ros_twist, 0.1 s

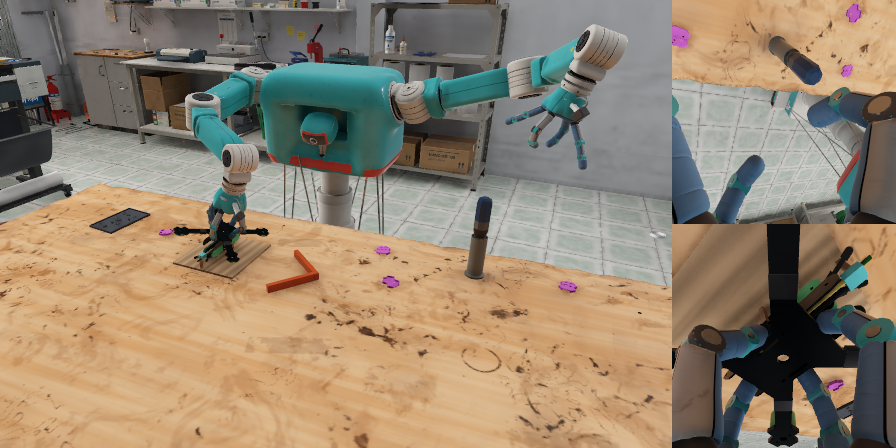R 532 -69 80, 4 -32 -95, 7 -94 32, 36, tips 0 -25 123, 40 0 123, 0 24 123, -40 0 123. L 328 640 339, 1 -32 -95, 89 -43 16, 48, tips 0 30 111, 96 0 108, 0 -31 111, -95 0 109. Base. Camera 1402 661 635, -81 -38 -44, -42 91 0

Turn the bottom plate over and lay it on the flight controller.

right_twist: {linear: {x: -0.011, y: -0.015, z: 0.020}, angular: {x: 0.37, y: 0.00, z: -0.08}}
right_gripper: {position: 0.021}
right_thumb: {thumb_x: 0.000, thumb_y: 0.000, thumb_z: 0.000}
right_index: {index_x: 0.000, index_y: 0.000, index_z: 0.000}
right_middle: {middle_x: 0.000, middle_y: 0.000, middle_z: 0.000}
right_ring: {ring_x: 0.000, ring_y: 0.000, ring_z: 0.000}
left_twist: {linear: {x: 0.000, y: 0.000, z: 0.000}, angular: {x: 0.00, y: 0.00, z: 0.00}}
left_gripper: {position: 0.048}
left_thumb: {thumb_x: 0.000, thumb_y: 0.000, thumb_z: 0.000}
left_index: {index_x: 0.000, index_y: 0.000, index_z: 0.000}
left_middle: {middle_x: 0.000, middle_y: 0.000, middle_z: 0.000}
left_ring: {ring_x: 0.000, ring_y: 0.000, ring_z: 0.000}
cmd_vel: {linear: {x: 0.000, y: 0.000}, angular: {z: 0.00}}
